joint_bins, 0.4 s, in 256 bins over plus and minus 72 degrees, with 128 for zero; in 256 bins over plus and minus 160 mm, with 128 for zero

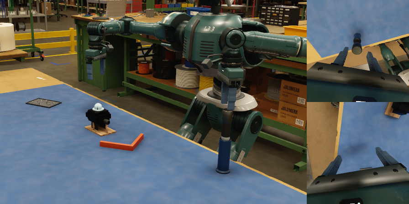R joints 82 81 -79 114 -90 94 -88, 378 -389 941, 0 0 -100, 87 50 0, 104. L joints 135 83 -124 119 -81 97 4, 352 384 998, 0 0 -100, -50 -87 0, 57. Torso joints 361. Base. Camera 1304 1198 1377, -60 -75 -30, -79 62 2

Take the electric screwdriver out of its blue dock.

128 128 128 128 128 128 128 240 126 129 127 128 126 126 128 131 128 128 128 128
